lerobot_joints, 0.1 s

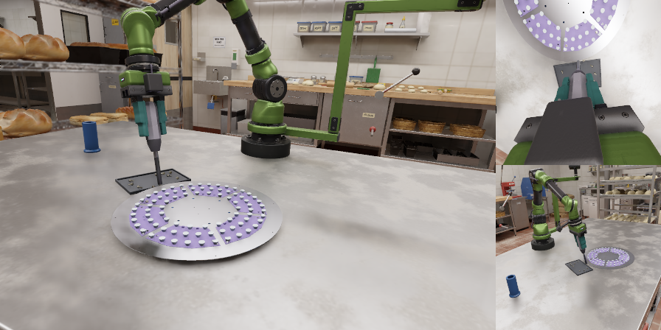R joints 37 27 21 96 -15 67 -106, 427 -118 130, 9 20 -98, 92 -40 0, 30. Camera 933 319 263, -88 -36 -30, -39 92 5
{"j1.pos": 37.2, "j2.pos": 27.0, "j3.pos": 20.5, "j4.pos": 96.2, "j5.pos": -14.8, "j6.pos": 66.9, "j7.pos": -105.6, "grip.pos": 32}

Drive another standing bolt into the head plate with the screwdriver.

{"j1.pos": 36.6, "j2.pos": 27.0, "j3.pos": 20.3, "j4.pos": 96.1, "j5.pos": -15.4, "j6.pos": 67.4, "j7.pos": -105.0, "grip.pos": 0}
